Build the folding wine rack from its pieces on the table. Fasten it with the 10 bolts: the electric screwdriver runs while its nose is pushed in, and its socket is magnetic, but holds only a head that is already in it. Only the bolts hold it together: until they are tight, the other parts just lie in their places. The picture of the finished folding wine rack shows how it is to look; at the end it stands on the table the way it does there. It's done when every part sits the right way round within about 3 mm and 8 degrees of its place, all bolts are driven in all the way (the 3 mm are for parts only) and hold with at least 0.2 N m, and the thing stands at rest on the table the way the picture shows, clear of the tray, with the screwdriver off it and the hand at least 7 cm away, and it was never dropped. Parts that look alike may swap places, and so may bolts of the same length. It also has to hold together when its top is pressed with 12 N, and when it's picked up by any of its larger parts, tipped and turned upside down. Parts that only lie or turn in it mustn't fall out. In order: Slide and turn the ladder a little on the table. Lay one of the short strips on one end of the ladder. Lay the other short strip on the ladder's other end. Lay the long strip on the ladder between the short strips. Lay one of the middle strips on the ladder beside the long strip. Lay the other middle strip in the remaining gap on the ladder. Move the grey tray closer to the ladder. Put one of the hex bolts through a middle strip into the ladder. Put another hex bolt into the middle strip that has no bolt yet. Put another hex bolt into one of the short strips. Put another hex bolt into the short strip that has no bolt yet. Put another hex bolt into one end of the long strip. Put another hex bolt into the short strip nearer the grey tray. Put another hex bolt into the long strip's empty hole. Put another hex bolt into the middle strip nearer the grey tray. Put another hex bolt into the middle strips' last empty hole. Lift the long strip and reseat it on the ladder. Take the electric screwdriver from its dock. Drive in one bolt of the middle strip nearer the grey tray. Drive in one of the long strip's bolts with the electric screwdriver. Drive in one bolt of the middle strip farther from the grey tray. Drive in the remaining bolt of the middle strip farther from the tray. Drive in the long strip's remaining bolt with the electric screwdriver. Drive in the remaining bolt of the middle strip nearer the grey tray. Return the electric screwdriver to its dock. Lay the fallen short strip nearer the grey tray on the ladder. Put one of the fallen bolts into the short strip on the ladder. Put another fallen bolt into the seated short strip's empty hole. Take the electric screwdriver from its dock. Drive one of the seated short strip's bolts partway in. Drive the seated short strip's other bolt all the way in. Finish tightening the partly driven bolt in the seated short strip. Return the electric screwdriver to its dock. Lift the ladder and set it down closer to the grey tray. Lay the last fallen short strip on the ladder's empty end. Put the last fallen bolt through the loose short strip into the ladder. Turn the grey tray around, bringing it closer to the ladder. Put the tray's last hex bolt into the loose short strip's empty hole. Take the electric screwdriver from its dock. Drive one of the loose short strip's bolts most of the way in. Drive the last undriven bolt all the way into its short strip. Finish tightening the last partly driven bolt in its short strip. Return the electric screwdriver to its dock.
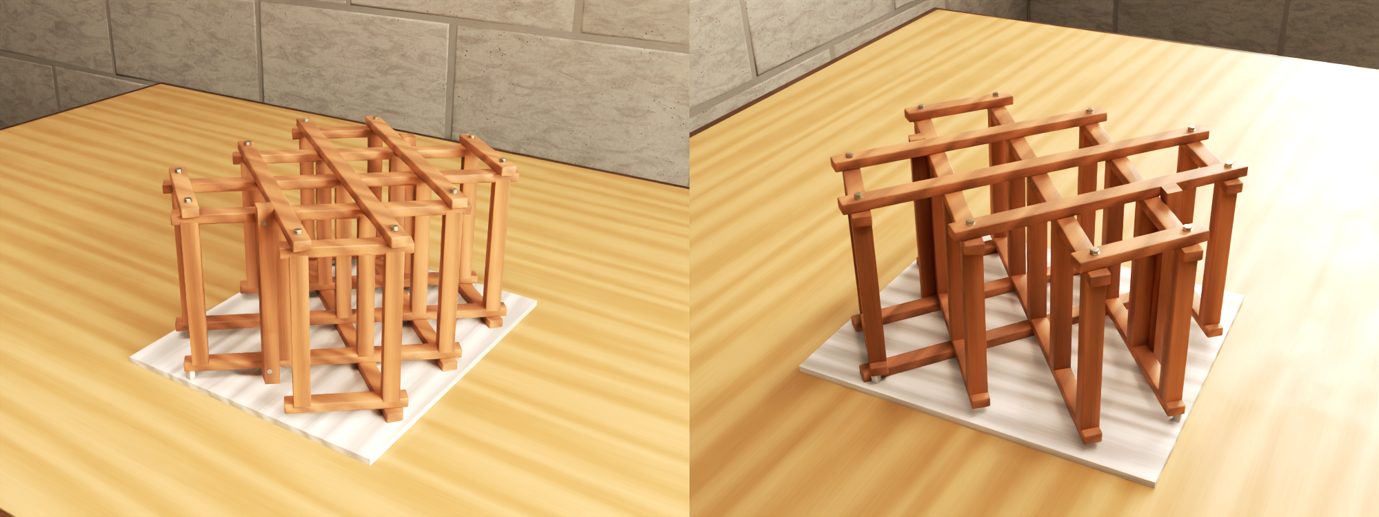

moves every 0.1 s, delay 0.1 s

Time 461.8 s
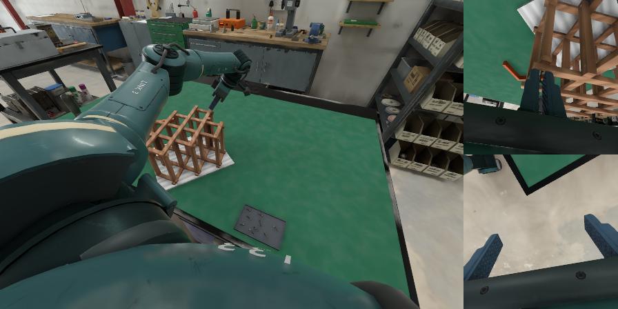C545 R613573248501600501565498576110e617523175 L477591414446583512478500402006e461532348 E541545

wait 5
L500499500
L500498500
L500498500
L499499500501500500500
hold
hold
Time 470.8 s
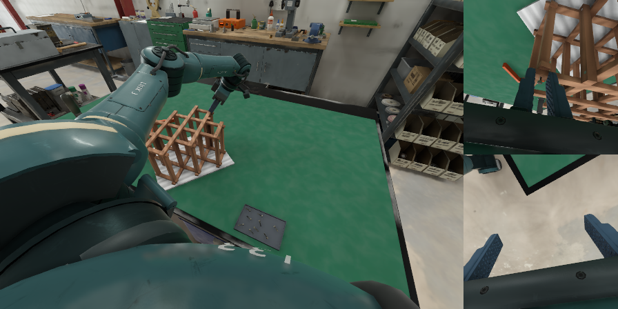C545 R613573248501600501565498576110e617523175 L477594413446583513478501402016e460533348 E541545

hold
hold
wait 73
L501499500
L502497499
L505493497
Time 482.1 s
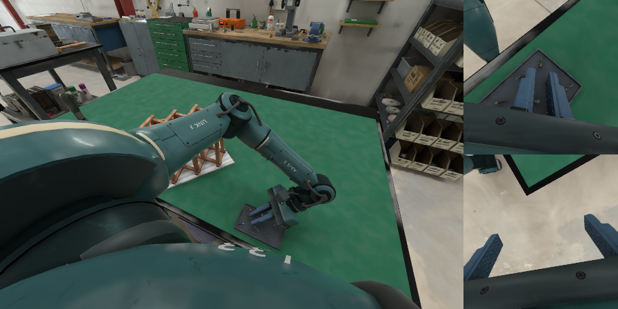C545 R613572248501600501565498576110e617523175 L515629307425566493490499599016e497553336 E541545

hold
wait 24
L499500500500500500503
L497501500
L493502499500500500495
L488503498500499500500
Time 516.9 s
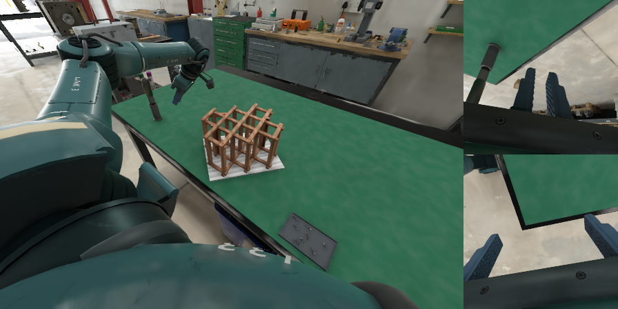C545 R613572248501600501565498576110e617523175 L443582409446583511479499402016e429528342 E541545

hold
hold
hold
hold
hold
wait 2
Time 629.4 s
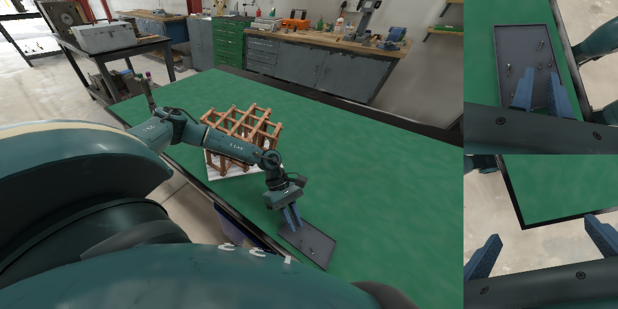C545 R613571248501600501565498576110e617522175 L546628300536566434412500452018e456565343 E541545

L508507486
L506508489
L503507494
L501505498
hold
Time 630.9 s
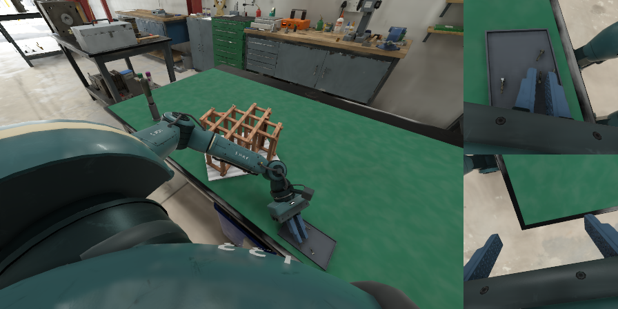C545 R613571248501600501565498576110e617522175 L550632294536566434412500452013e461568342 E541545

L500502500
L500502500
L500503500
L500500500
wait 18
L500500500500500500486
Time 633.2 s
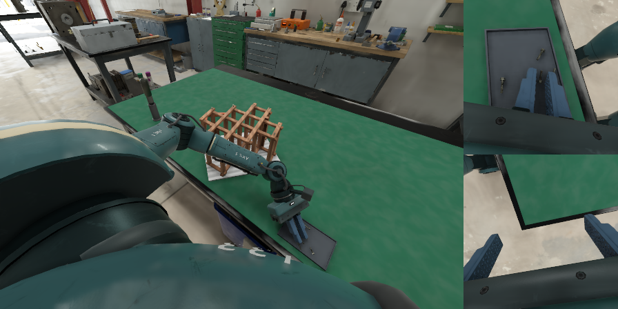C545 R613571248501600501565498576110e617522175 L550633294536566434412500452013e461569341 E541545

hold
hold
hold
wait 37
L500498500
L500495500
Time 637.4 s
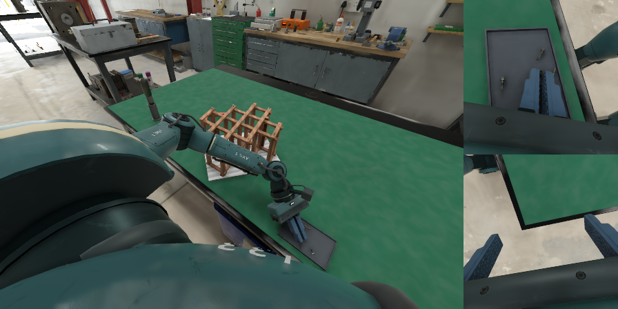C545 R613571248501600501565498576110e617522175 L550633294536566434412500452006e461569341 E541545

L500489502
L499483504500499501500
L499479509498493506500
L499478514494485514500
L498480518492480518500
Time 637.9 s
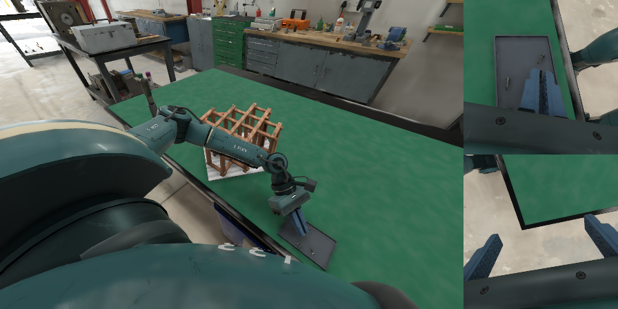C545 R613571248501600501565498576110e617522175 L550626296537566435415497448006e459565343 E541545

L498481519492479518500
L498481520492479518500
L498480520492479518500
L498481520492479517500
L498481520491478517500
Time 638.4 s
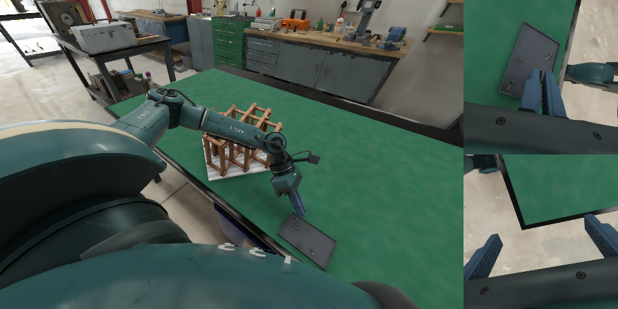C545 R613571248501600501565498576110e617522175 L548615307539570440451461422006e456555346 E541545

L498481520491478517500e495479503
L498481521492478517500
L498481521492478516500
L498481521491478515500
L498481521491478515500
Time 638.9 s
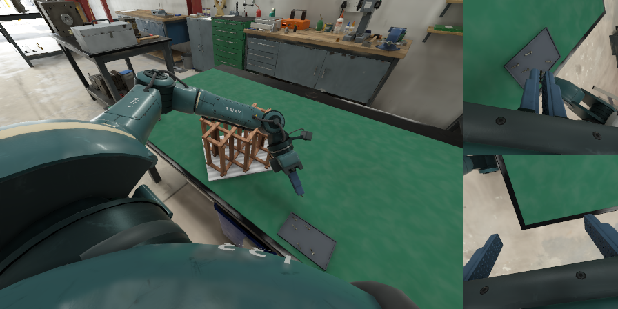C545 R613572248501600501565498576110e617523175 L547606317540573445494442419006e453545348 E541545

L498481520491477515500
L498482520491477515500
L498482522491477515500
L497486524491477514500
L497488525491476513500
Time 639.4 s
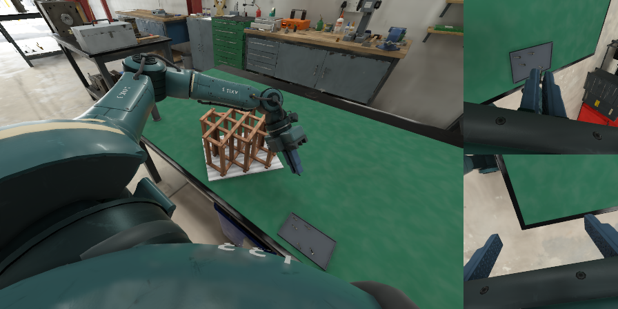C545 R613572248501600501565498576110e617523175 L546595329542576450547435440006e450537348 E541545

L497491527491476513500
L497493527491476513500e501488499
L497493527491476513500
L497493527491476512500
L497493528490476512500
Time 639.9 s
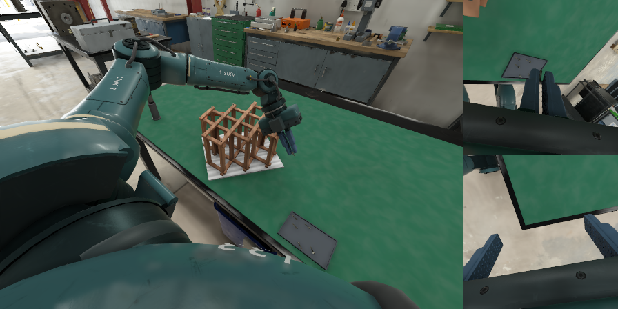C545 R613570248501600501565498576110e617522175 L544589343545578457580443480006e449530347 E541545

L497494528490476511500
L497493528491476511500
L497493528491475511500
L497493528490475510500
L497494528490475510500
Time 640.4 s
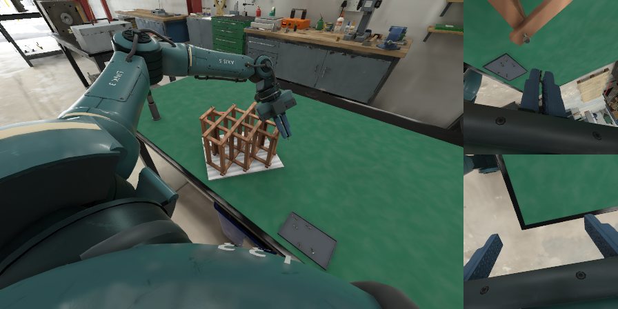C545 R613570248501600501565498576110e617522175 L543585357547580463588459523006e451526347 E541545

L497494527490475510500
L497493527490474509500
L497493527490475508500e508492500
L497493528490475508500
L497494526491477508500
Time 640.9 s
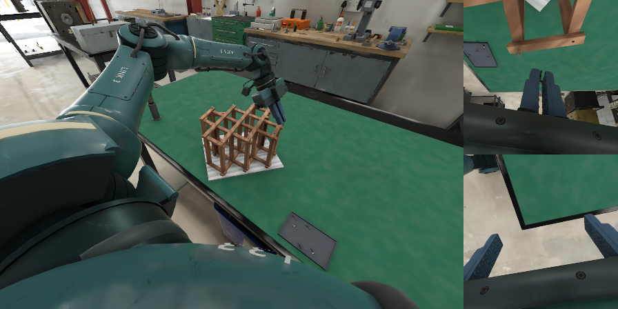C545 R613571248501600501565498576110e617522175 L542582371549582470572482567006e454524347 E541545

L498495523492478507500
L499495517494484505500
L499497510497491502500
L499499504499496501500
hold
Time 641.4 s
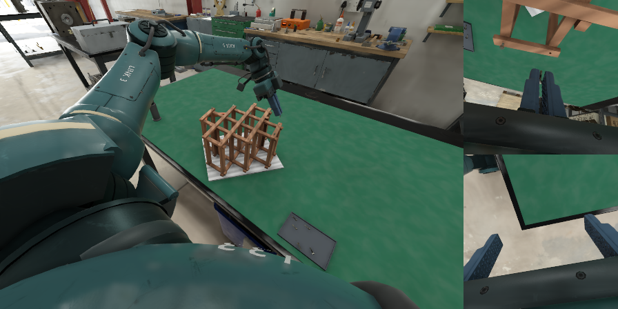C545 R613571248501600501565498576110e617523175 L541580382549583475546499589006e459523347 E541545

L500500501
hold
L500500500499500500500
hold
hold
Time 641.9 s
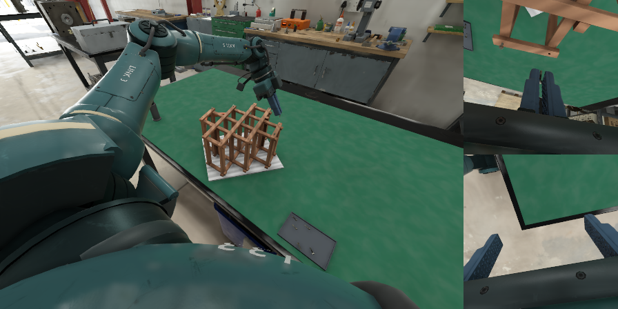C545 R613571248501600501565498576110e617523175 L541580382549583475546500589006e459523347 E541545

hold
B501501500
B503506500
B505512500
L500501501 B508519500
B510524500
B513529500
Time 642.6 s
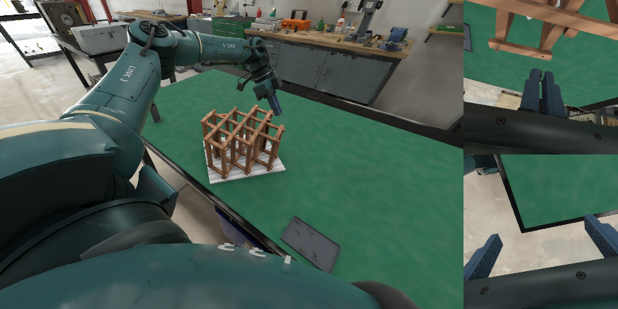C545 R613571248501600502565498576110e617523175 L541580382549583475546500589006e459523347 E541545

B514532500
B515535500
B516536500
B516535500
B515534501
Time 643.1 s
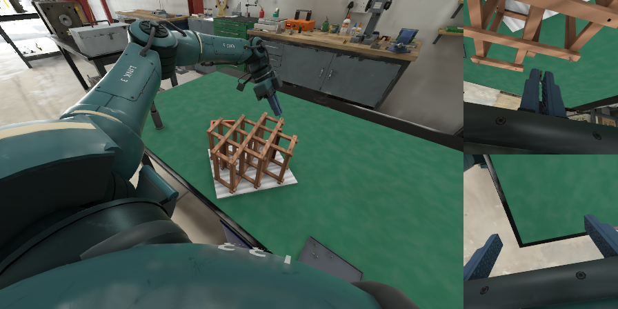C545 R613571248501600501565498576110e617523175 L541580382549583475546500589006e459523347 E541545

B513531501
B512527500
B510522500
B508517500
B505511500
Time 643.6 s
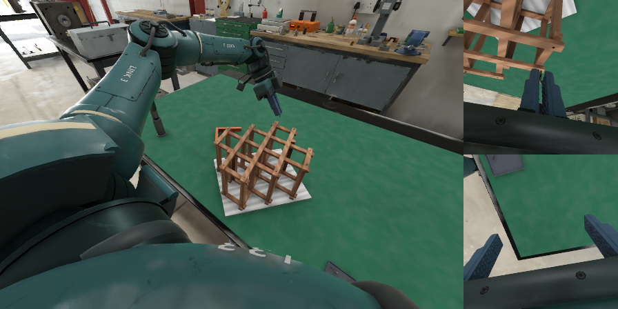C545 R613571248501600501565498576110e617522175 L541580382549583475546500589006e459523346 E541545

hold
hold
hold
hold
hold
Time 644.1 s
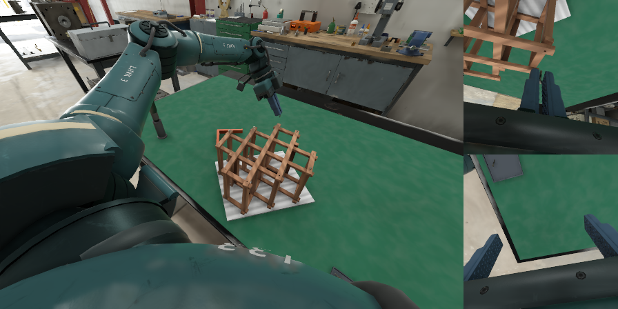C545 R613571248501600501565498576110e617523175 L541580382549583475546500589006e459523347 E541545

hold
hold
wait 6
E486500
E459500
E425500
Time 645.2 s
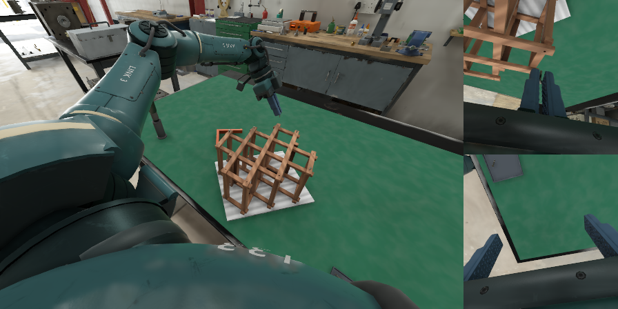C545 R612571249501600501565498576110e618523176 L539580382549583475545500589006e458523346 E540545

E396500
E382500
E385500
E407500
E441500
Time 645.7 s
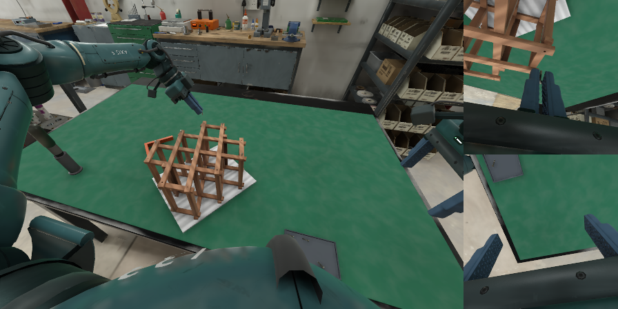C545 R593571296500600502527498596110e629523232 L470580386555583499503500600006e412523319 E515545

hold
hold
hold
hold
hold
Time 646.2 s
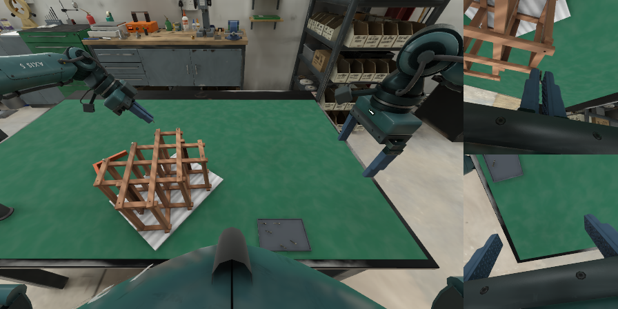C545 R572571319500600502500498600110e623523267 L430580373554583513476500597006e391523293 E500545

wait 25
L500501500
L500504500
L500508500
L500512500
L500513500
L500510500
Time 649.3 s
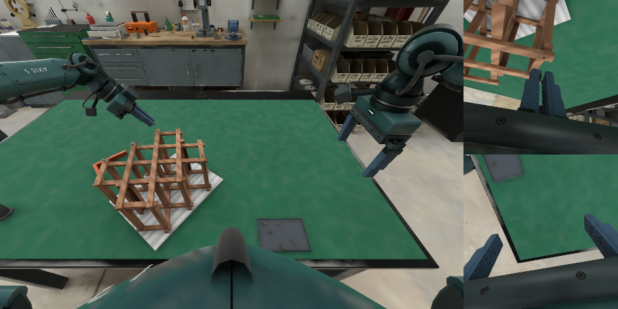C545 R572571319500600502500498600110e623523267 L430584373554583513477500597006e391524293 E500545

L500506500
hold
hold
L500500500
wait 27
L500501500
L500503501501500500500
L501505501
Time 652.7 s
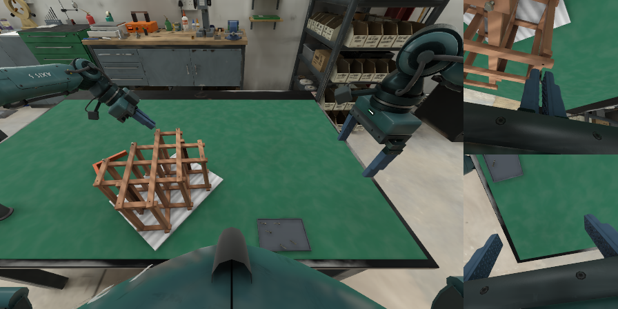C545 R572571319500600502500498600110e623523267 L430586373554583513476500597006e391526294 E500545

L501506501
L501505500
L500504500
hold
L500502500
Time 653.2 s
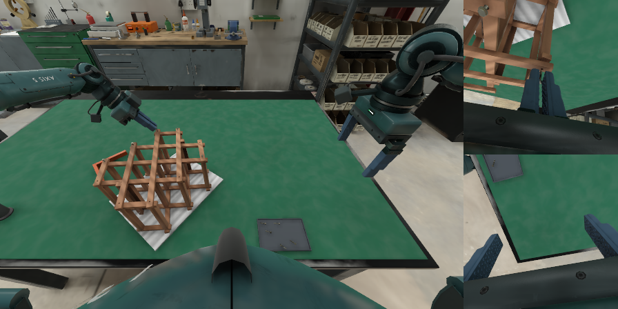C545 R572571319500600502500498600110e623523267 L430589373554583514477499597006e391527294 E500545

L500502500
L500503500
L500503500
L501502500
L500502500
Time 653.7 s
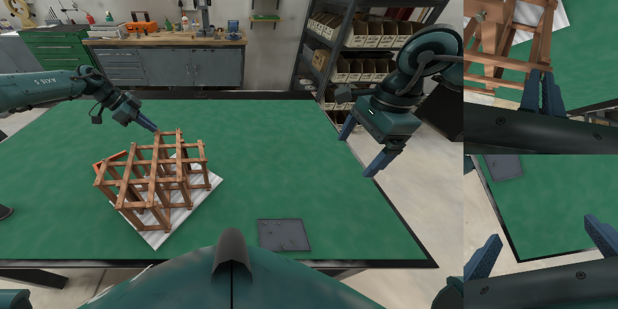C545 R572571319500600502500498600110e623523267 L430590373554583514476499597006e391528294 E500545

L500502500
L500502500500500499500
hold
L500502500
L500502500
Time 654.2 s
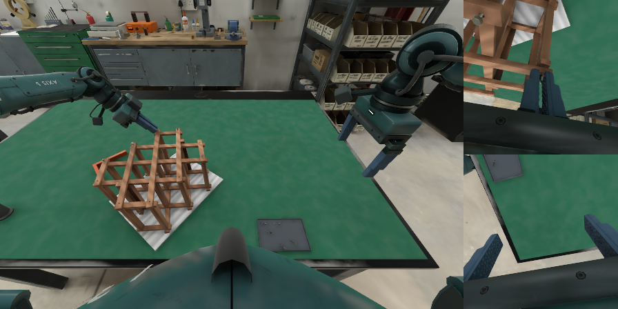C545 R572571319500600502500498600110e623523267 L430591373554583514477499597006e391528294 E500545

L500502500
L500502500
hold
hold
hold
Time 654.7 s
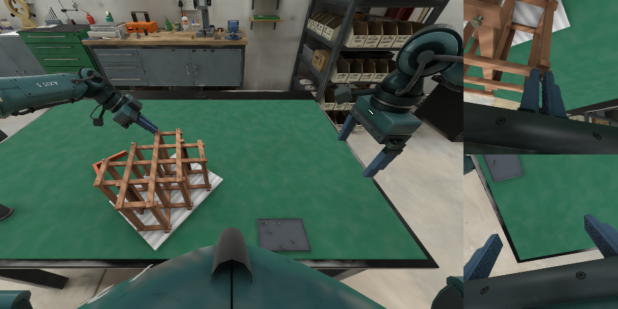C545 R572571319500600502500498600110e623523267 L430591373554583514476499597006e391529294 E500545

hold
hold
hold
L500501500500500501514
L500501500500500501510
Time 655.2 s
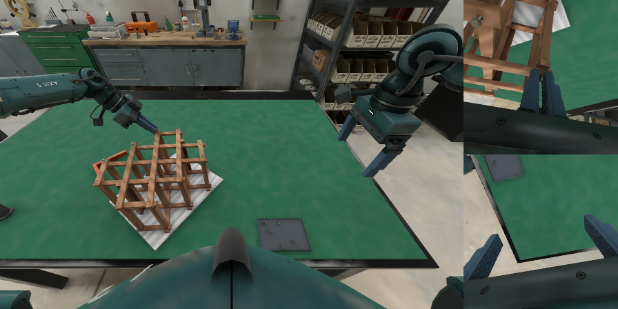C545 R572571319500600502500498600110e623523267 L430591373554583514476499597006e391529294 E500545

L500500500500500500500
hold
hold
hold
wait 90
R500501500500500500460 L500499500
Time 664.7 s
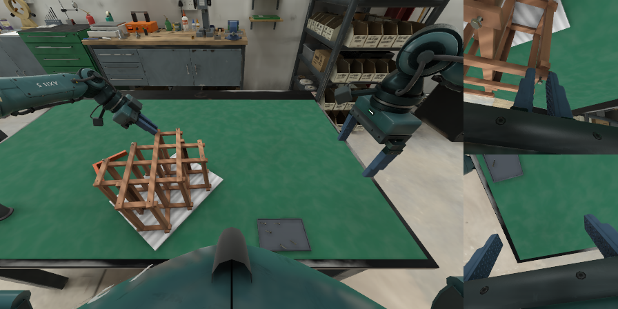C545 R572571319500600502500498600110e623523267 L430592373554583514476499597016e391529294 E500545

R498505498500501502460 L499498500
R495511496501501505460 L497495498
R489522493502502511460 L495490494
R483533490503504516460 L493485488500500501500
R479541487503505519460 L494483477499501506500
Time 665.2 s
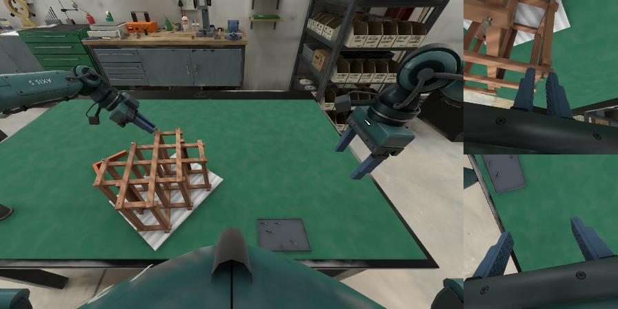C545 R568579317489599504503496600073e625526264 L429589372554583514476499597016e390527293 E500545

R478544485503505521460 L495484466497501512500e482479477
R478545485503505523460 L497485458496502515500e481483474
R477545485503505523465 L498485455497502516500e482487473
R477545486502505523500 L498485453497502516500
R478543486502504523500 L499484453496502515500e487492477
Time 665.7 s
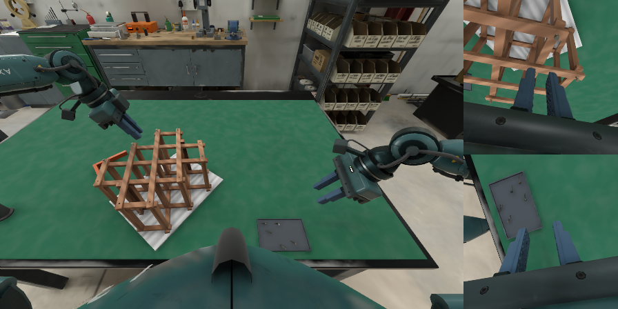C545 R556603309453587512514495599028e630537251 L427580352534594510479497598016e380519280 E500545

R479540487502504524500 L499485455496502514500
R480536489501504524500 L499486458496501514500
R483534492501503517500 L499487460496501513500
R486533495 L500487462496502512500
R489526497 L500489469496502510500
